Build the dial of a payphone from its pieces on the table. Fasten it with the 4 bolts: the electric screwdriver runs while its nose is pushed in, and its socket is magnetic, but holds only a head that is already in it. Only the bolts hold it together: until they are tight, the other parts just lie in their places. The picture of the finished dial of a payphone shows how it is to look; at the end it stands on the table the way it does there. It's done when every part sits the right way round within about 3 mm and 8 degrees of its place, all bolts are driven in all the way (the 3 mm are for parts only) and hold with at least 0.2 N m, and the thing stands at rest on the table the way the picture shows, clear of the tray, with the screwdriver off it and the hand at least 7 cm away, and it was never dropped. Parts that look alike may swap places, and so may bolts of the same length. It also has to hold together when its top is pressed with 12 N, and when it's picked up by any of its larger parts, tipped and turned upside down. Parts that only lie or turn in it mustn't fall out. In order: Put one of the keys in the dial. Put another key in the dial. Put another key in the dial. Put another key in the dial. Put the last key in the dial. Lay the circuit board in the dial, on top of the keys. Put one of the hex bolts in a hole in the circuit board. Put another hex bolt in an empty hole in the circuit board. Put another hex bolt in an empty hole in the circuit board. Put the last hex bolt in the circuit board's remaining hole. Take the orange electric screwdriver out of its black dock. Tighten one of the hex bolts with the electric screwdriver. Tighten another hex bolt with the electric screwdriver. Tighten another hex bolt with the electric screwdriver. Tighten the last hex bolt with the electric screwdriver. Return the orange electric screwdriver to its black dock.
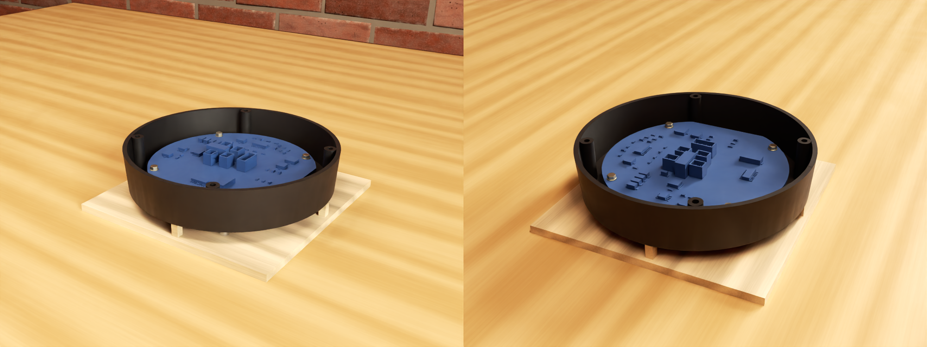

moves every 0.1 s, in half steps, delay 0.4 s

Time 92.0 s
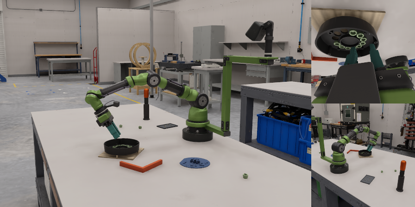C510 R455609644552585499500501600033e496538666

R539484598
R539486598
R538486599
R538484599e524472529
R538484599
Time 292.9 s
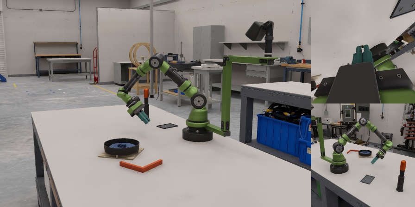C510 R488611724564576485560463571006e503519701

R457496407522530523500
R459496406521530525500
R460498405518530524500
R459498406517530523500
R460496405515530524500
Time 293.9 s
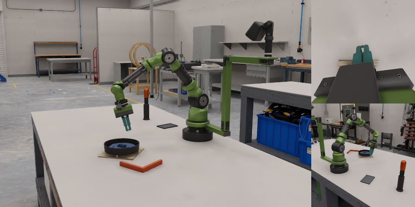C510 R463610673522598499597478512006e517512672

R476508443503512510500
R483512460500508507500
R491518477501506504500
R496522491
R499522498
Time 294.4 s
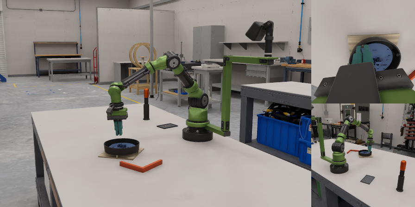C510 R454609649505600505599496488006e519517659

R500518500
R500510500
hold
hold
hold
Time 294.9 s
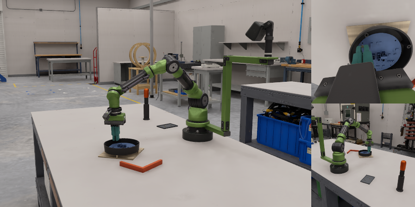C510 R451614643502600506599499484006e518522655

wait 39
R501504502
R500508503
R498508501
hold
R499504498
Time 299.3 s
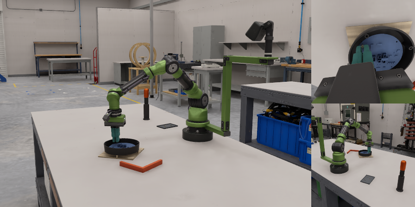C510 R451616643502600506599499484006e518522655

hold
R500502500
R501502502
hold
R500500503
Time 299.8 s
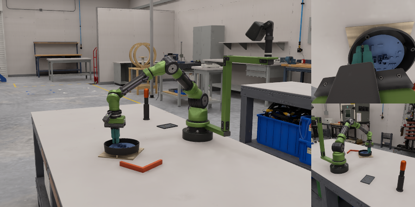C510 R451617643502600506599499484006e517523654

R498500501
R500502500
hold
hold
hold
hold
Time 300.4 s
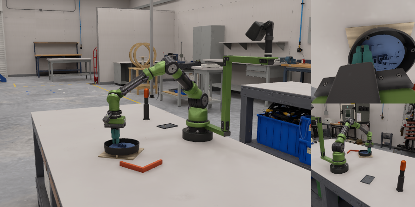C510 R451617643502600506599499484006e517523654

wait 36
R502502499
hold
R500504497
hold
R500500500
hold
hold
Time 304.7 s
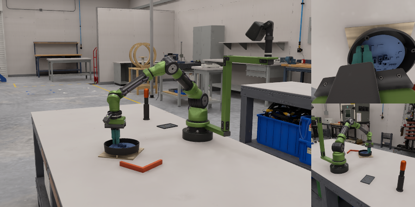C510 R451618643502600506599499484006e517523654

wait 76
R500500500500500500515
R500500500500500500505
hold
hold
hold
hold
R500498500
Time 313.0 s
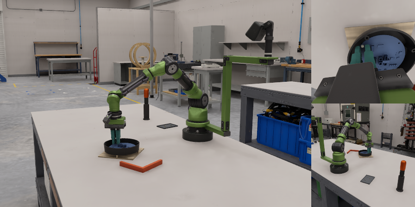C510 R451618643502600506599499484018e517523654

R500484500
R500468503500498500513
R503464510502494499500
R509470523502490496500
R520480545504480492500
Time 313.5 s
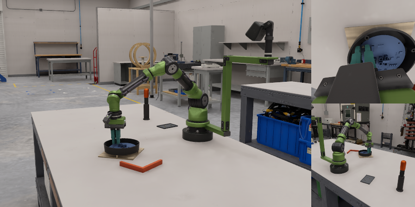C510 R451618643502600506599499484011e517523654

R529488563507472490500
R535496578509464486500
R538502589510458480500
R540504592508456477500
R541506586507454475500
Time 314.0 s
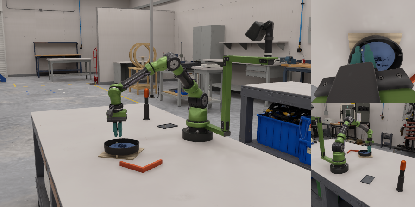C510 R454610651505600509600496496011e519518658

R540506585508452474500
R538504586507452472500
R539504583503452470500
R539504580502452469500
R539502580502452466500
